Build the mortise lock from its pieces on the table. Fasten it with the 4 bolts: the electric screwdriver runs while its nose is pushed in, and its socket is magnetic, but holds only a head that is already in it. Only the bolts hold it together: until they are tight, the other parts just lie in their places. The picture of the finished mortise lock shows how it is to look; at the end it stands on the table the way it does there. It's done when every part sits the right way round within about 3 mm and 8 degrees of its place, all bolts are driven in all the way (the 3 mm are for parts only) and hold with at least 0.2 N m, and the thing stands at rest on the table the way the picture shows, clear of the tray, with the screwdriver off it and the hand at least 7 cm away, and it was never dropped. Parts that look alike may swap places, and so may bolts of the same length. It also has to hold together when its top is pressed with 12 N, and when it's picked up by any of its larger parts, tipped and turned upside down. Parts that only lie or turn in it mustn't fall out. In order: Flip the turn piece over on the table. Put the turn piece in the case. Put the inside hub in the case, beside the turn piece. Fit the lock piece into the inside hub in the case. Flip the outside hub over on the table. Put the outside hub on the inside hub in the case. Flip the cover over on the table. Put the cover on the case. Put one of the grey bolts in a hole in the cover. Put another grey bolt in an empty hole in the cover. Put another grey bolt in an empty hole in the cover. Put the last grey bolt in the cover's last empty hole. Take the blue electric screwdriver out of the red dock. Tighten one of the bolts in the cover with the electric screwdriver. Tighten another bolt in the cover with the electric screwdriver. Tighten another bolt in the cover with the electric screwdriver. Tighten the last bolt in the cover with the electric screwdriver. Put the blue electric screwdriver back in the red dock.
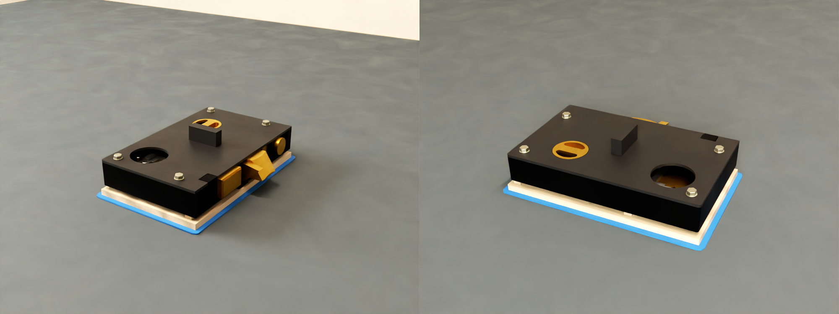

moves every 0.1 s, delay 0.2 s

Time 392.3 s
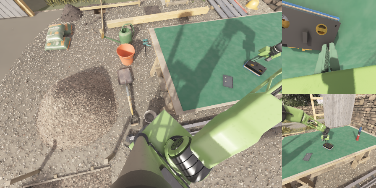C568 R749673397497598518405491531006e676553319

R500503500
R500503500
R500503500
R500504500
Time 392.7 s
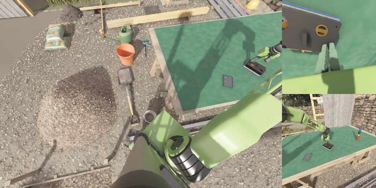C568 R749674397497598518405491531006e676554319

R499504500
R500500500
hold
hold
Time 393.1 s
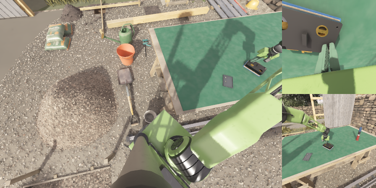C568 R750675397497598518405492531006e676554319

hold
hold
hold
hold
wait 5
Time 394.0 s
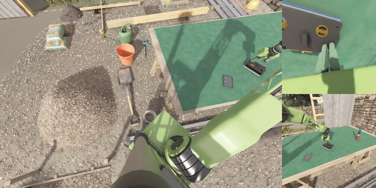C568 R749675397497598518405491531006e676554319

hold
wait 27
R500500500498500501500
R500499499493500502500
R500500499492499502500
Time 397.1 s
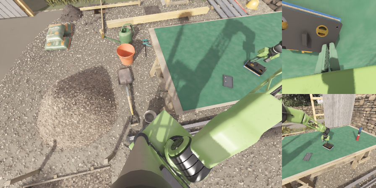C568 R749675397496599516405491531006e676555320

hold
R500499500499500500515
R500499500500500500504
hold
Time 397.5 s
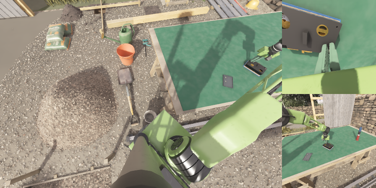C568 R749675396494599509405492531018e676558322

hold
hold
hold
R500499500
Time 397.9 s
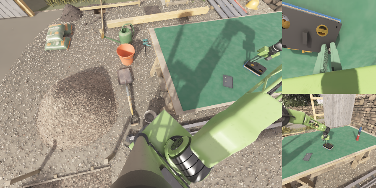C568 R749675396494599509405492531010e676558322

R500497500
R499492500501501501500
R498485500501502501500
R492481496503507506503
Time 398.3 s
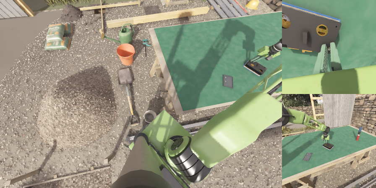C568 R749673396494599510406491532010e676557321

R480483490507516514500
R473487484509522519500
R470489482509524521500
R468493481509525523503
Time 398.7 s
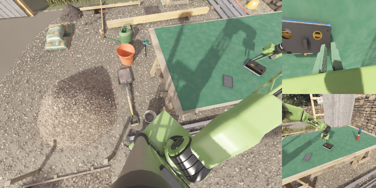C568 R742666392480596521417472549013e676548314

R467495480508525524500
R467496479506524524500
R468497480505524524500
R469498480505524524503
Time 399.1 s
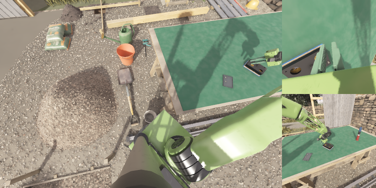C568 R730663383462582543455443569016e678540303

R471498479504524523500
R472498479503525524500
R472499480502525524500
R473501480501525523500
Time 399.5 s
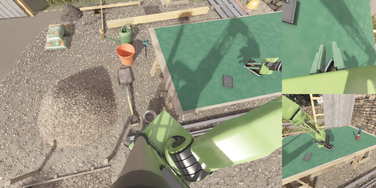C568 R718663374456564563505432573019e680534294

R473502480501525523500
R475503480500524523504
R476503480500524522500
R475503480499525522503
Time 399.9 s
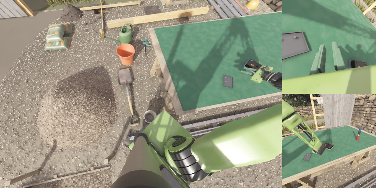C568 R706664364464549580554442560021e680530288

R476505479498525522500
R477507479497526521500
R476510479496526520500
R476512481496526519500
